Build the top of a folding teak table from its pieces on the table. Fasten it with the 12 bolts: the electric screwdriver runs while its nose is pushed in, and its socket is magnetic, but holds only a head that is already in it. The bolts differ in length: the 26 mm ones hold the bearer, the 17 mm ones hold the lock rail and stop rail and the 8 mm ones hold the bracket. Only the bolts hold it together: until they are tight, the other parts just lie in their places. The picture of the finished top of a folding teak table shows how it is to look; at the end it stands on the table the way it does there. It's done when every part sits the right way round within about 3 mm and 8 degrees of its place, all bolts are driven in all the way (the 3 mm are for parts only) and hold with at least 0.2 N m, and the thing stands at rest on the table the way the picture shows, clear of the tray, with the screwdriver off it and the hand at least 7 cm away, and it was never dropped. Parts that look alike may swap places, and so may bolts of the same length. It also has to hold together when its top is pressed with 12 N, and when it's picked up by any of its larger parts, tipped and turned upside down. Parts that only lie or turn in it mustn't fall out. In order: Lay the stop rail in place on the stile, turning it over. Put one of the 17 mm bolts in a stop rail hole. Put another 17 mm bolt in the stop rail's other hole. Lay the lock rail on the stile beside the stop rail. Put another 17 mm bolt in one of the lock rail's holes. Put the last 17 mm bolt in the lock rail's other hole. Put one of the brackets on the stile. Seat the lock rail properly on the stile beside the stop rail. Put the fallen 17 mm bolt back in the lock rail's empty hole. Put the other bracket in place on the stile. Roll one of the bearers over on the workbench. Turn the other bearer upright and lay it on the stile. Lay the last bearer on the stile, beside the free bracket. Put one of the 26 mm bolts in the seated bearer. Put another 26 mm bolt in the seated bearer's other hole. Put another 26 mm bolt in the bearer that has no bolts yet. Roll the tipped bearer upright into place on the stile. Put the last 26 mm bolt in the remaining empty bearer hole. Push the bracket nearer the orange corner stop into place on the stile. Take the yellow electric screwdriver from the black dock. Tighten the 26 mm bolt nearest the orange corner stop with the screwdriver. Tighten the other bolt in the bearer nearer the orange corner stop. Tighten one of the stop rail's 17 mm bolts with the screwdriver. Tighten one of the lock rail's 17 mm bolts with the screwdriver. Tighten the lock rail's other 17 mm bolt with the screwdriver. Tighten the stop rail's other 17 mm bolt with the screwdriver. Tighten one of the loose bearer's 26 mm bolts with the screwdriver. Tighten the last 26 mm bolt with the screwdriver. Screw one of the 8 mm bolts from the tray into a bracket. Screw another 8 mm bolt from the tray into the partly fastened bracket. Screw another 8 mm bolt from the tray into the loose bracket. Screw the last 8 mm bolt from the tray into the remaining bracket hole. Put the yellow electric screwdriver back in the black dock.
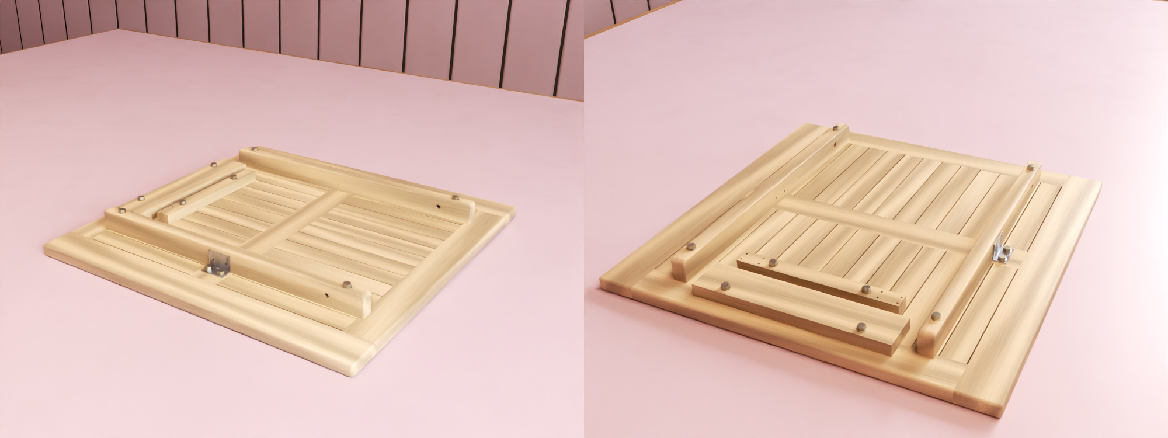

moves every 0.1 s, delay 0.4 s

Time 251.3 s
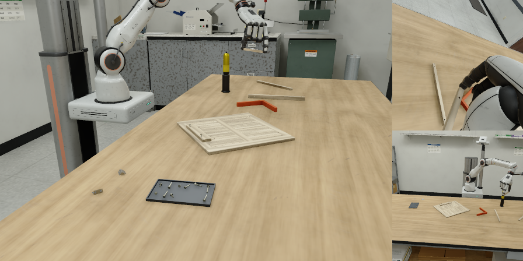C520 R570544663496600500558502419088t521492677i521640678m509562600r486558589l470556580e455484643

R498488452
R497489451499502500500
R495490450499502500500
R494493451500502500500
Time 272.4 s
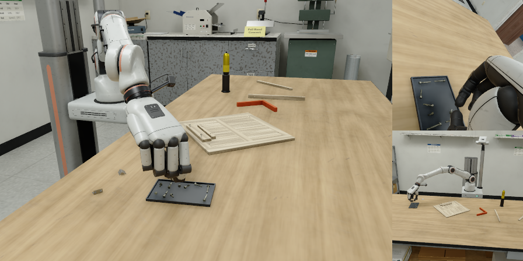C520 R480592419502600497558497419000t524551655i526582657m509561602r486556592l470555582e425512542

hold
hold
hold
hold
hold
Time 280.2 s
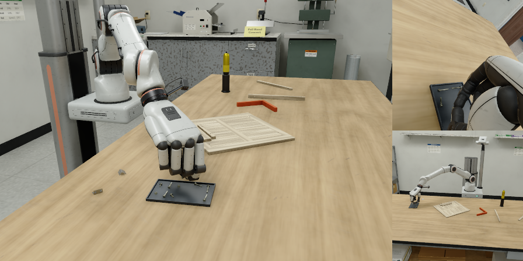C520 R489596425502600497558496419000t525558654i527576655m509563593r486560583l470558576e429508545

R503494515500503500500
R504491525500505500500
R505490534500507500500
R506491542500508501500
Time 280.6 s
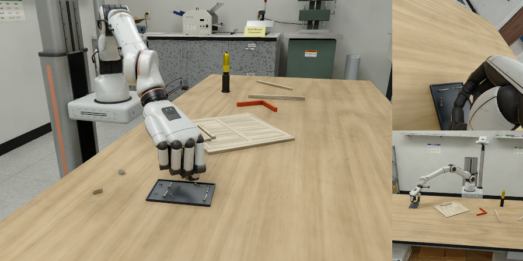C520 R489596425502600497558496419000t525558654i527576655m509563593r486560583l470558576e429508546

R507491547501509501500
R508491549501509501500
R508492549501509501500
R508493549501509501500
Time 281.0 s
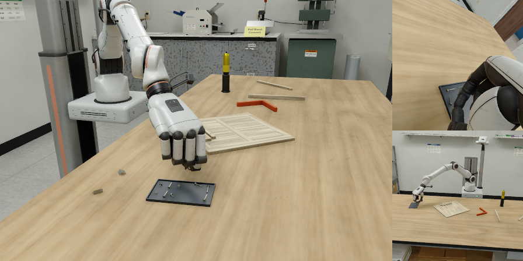C520 R491593435503600496552495415000t525558654i527576655m509563593r486560583l470558576e429497553

R508494549502509501500
R508495549502510501500
R508496548501510502500
R508496549501510502500
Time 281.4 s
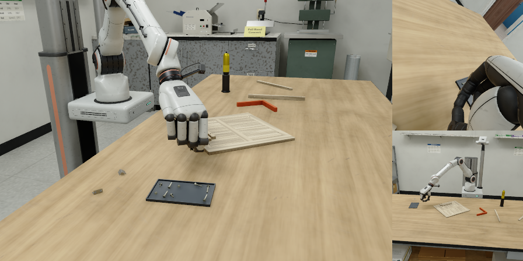C520 R494590456503600496539495408000t525558653i527575655m509563593r486560583l470558576e430483568

R508497549502509501500
R508499549502509501500
R508500548502510501500
R508501548502510501500
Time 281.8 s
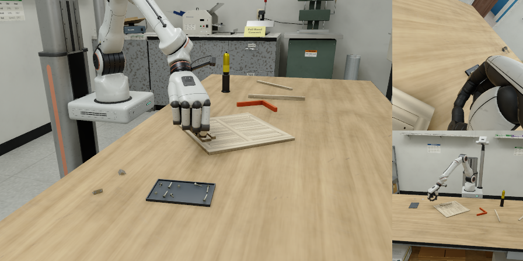C520 R498588476502600496525496403000t525558653i527575655m509563593r486560583l470558576e429474582

R508501548501509501500
R508502549501509501500
R508502549502510501500
R508503548502510501500
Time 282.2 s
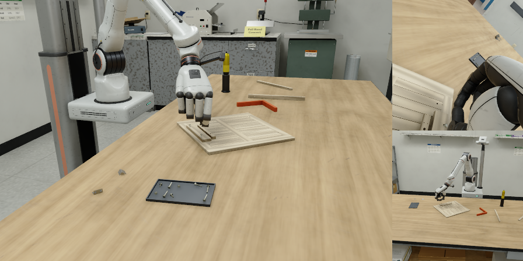C520 R502587498502600497511496401000t525558653i527575655m509563593r486560583l470558576e429470593

R508504548502509501500
R508505549502510501500
R508505549502510501500
R508506548502509501500
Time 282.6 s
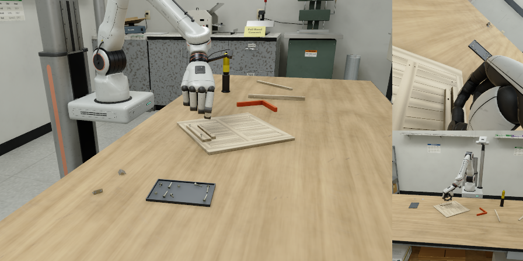C520 R506588519501600497496497400000t525558653i527575655m509563593r486560583l470558576e429468601

R508507548502509501500
R508508548502510501500
R508509547502510500500
R508510547502509500500
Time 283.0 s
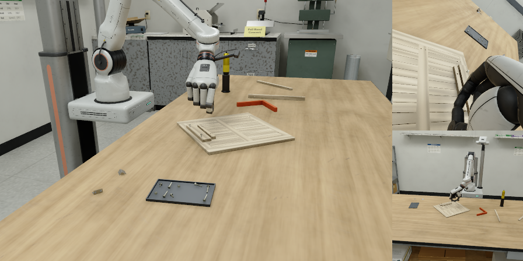C520 R510590540501600497482497402000t525558653i527575655m509563593r486560583l470558576e431468607

R507510544502509501500
R507510540502508501500
R506510533502506500500
R504507523502505500500
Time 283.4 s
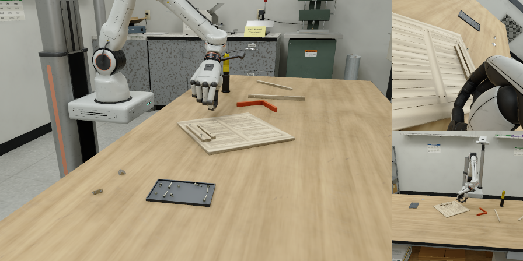C520 R513593561500600497467497406000t525558653i527575655m509563593r486560583l470558576e437469612

R502504514
R501501506502501500500
hold
hold
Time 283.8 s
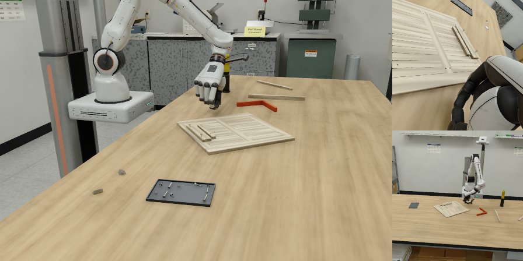C520 R516597577500600498457498410000t525558653i527575655m509563593r486560583l470558576e444472616

R499500500
hold
hold
R499503500
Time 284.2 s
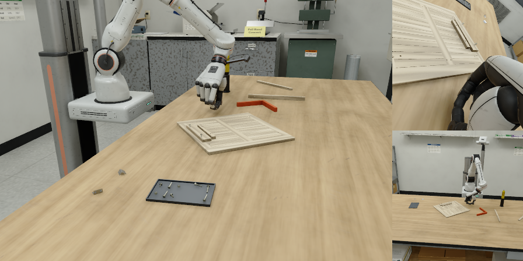C520 R517599582500600499454499411000t525558653i527575655m509563593r486560583l470558576e445473617

R499508500
R499508500
R499505500
R499502499
hold
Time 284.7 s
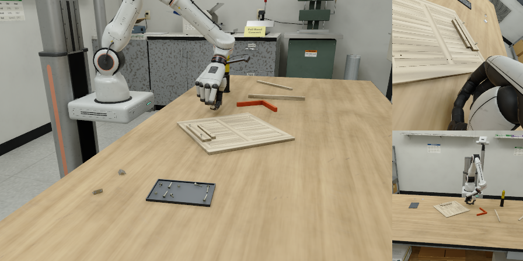C520 R517600582500600500454499411000t525558653i527575655m509563593r486560583l470558576e446473617

hold
R499499500
hold
hold
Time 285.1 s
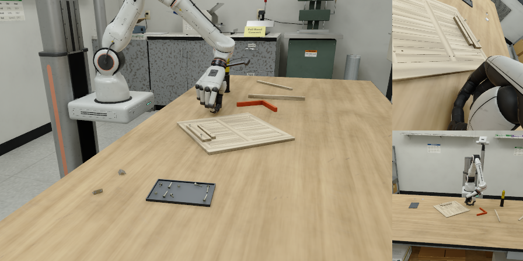C520 R517603582500600500454499411000t525558653i527575655m509563593r486560583l470558576e447474617

Rm500500502r500499501
Rt499498501i499502501m500500503r500499503l501498503
Rt500495501i499504501m500499510r500496506l501497505
Ri499505501r500498509l501497505
Rt500496501m500500507l500498504
Rm500500503l500500503
Rm500500502
Rl500501502
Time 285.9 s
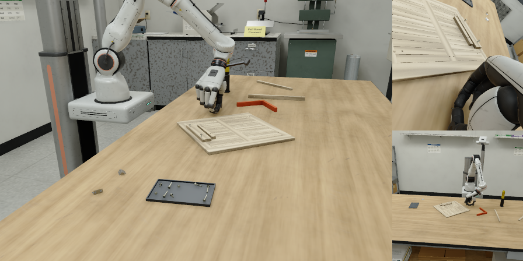C520 R517603582500600500454499411000t524557654i526578656m509562597r486558587l470556579e447474617

hold
hold
hold
hold
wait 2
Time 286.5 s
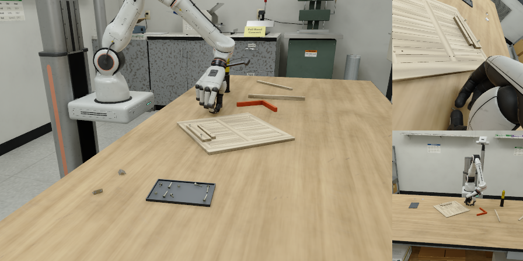C520 R517603582500600500454499411000t524553655i526581657m509561605r486557593l470555584e447474617

R497495501499500499500
R494486502498500497500
R488482505496499494500
R482484508494498490500
R478488510493498488500
R477489510493498488500
R482492507494498491500
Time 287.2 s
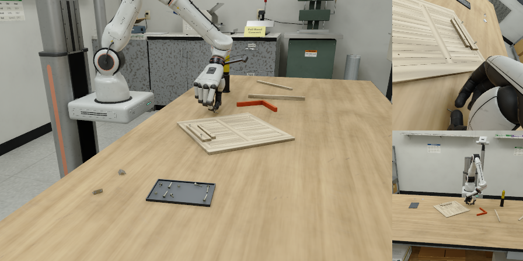C520 R516599582503600497454499411000t524553655i526581657m509561605r486557593l470555584e444473617

R491496503
hold
hold
hold
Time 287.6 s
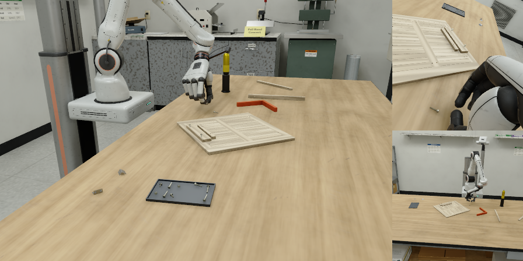C520 R508594586521597487457497410000t524553655i526581657m509561605r486557593l470555584e428466620

hold
hold
hold
hold
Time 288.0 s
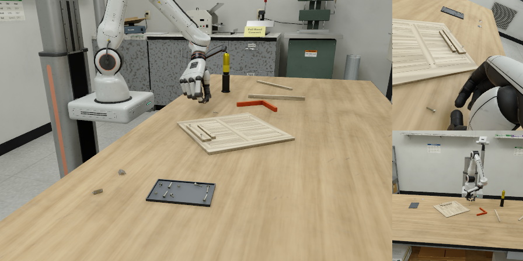C520 R507593587522596486458497410000t524553655i526581657m509561605r486557593l470555584e425465621

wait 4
R503502498500501500500
R511507495
R516510492500502500500
R518511491
R514510493500501499500
R508509496499501499500
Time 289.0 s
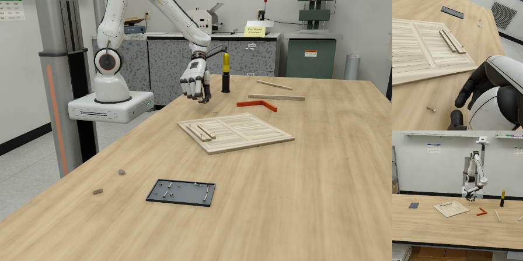C520 R507593586522597486457496410000t524553655i526581657m509561605r486557593l470555584e426465621

R503508498
R501508499
R500505499
hold
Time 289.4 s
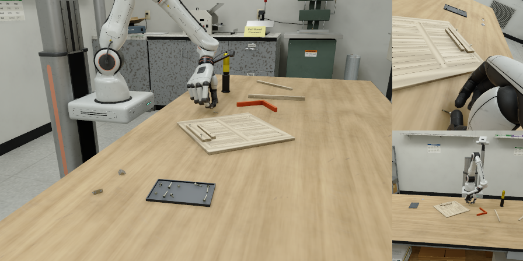C520 R515598583521597485455497411000t524553655i526581657m509561605r486557593l470555584e436469620

R499499500
hold
hold
hold
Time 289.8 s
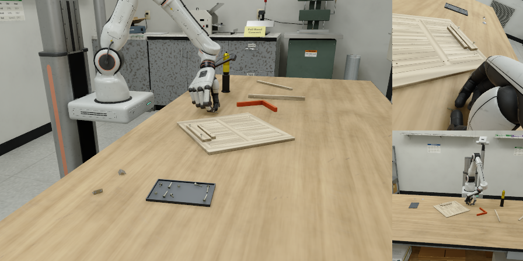C520 R516602582522596484454496411000t524553655i526581657m509561605r486557593l470555584e439470620

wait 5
R499500500
R499501500
R499502499
hold
R500501500
R500501500
R499501500
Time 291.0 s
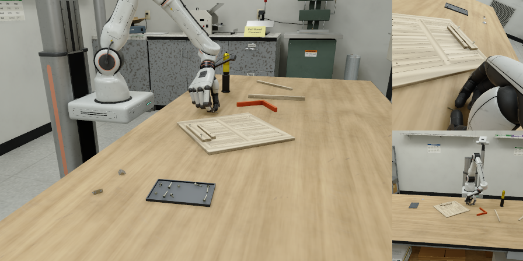C520 R516602583522596484455496411000t524553655i526581657m509561605r486557593l470555584e439470620

Rt500499500
Rt500503500i500496500
Rt500504500i501495500
hold
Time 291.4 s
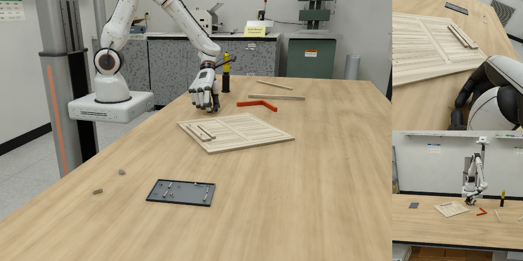C520 R516603583522596484455496411000t524553655i526581657m509561605r486557593l470555584e440470620

Rt500504500i501495500
R499501499t500500499i500499499
Rt500501499i500498499m500500497r500501497l500501497
Rm500500496r500500496l501501496
Rm500500495r500500496
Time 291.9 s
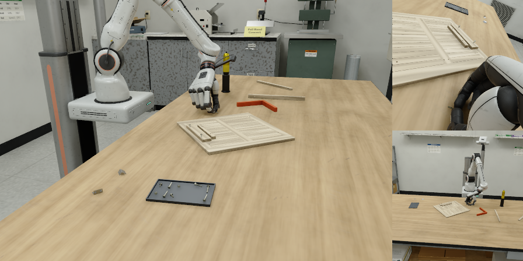C520 R516603583522596485455496411000t525556654i527578657m509561605r486557593l470555584e440470620

Rm500500496r500501496l500501497
Rm500500496
Rr500501497l500501498
hold
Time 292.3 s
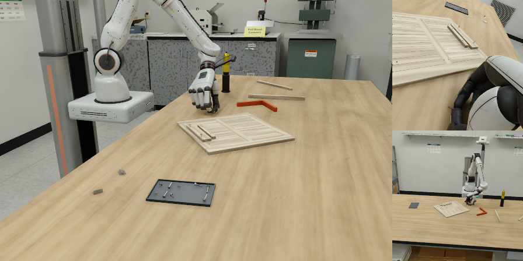C520 R516603583522596485455496411000t525555654i527577657m509562602r486557591l470556582e440470620

Ri500498499
R500499500
R500497500
R499492499
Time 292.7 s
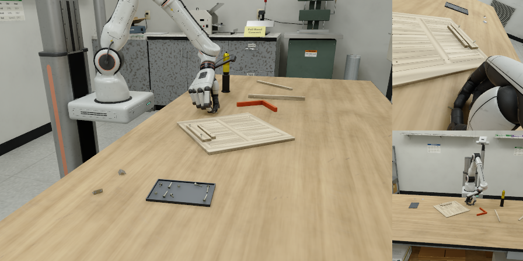C520 R516603583522596485454496411000t525555654i527577657m509562597r486558587l470557578e440470620

R499487499
R499484500
R500485500
R500490499
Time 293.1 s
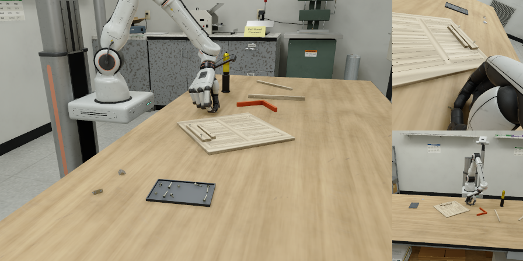C520 R516602583522596485455496411000t525555654i526576656m509562597r486558586l470557578e440470620

R499496499
R499499500
hold
hold
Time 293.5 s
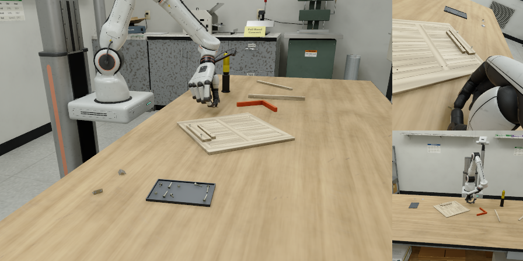C520 R516596583522596485455496411000t525555654i526576656m509562597r486558586l470557578e436469620

hold
hold
hold
hold
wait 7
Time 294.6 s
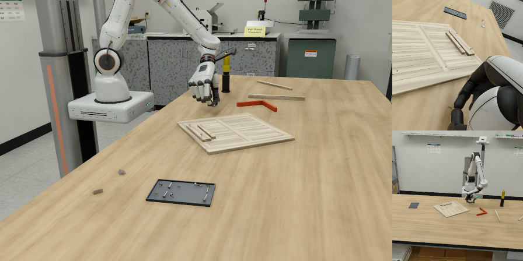C520 R516596583522596484455496411000t525555654i526576656m509562597r486558586l470557578e435468620

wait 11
R499499499501501500500
R499499497502503499500
R499499494502505499500
R499498490504508498500
R499498487506511497500
R498497484507514497500
R497497482507516497500
R498496482508516496500
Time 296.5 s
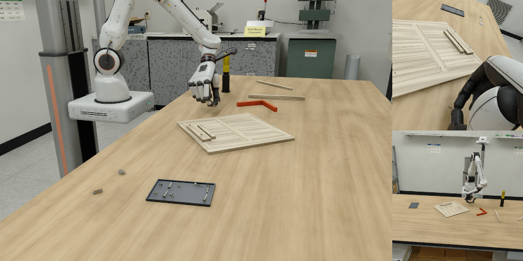C520 R516596581522596485451498413000t525555654i526576656m509562597r486558586l470557578e435468619

R498496483508516497500
R498496483508516497500
R498497482508516497500
R498497482507516496500
